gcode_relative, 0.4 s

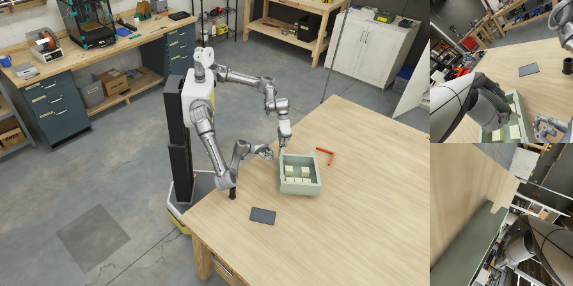R 535 -183 135, 80 -53 -28, 53 84 -9, 0, tips 19 45 122, 20 56 123, 7 48 69, -11 46 61. L 560 -205 304, 0 8 -100, -28 96 8, 21, tips 16 -32 133, 27 -67 134, 7 -70 134, -11 -46 60. Base. Camera 288 -1589 1554, -7 73 -68, 100 8 -1

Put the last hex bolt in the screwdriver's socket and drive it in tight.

T1 G91 G1 X-8.4 Y19.4 Z5.2 A5.3 B-4.0 C0.7 S0.0
T1 M100 (thumb) 0.0 -0.1 0.9
T2 G91 G1 X-27.1 Y1.3 Z9.1 A-0.2 B-0.2 C6.7 S5.8
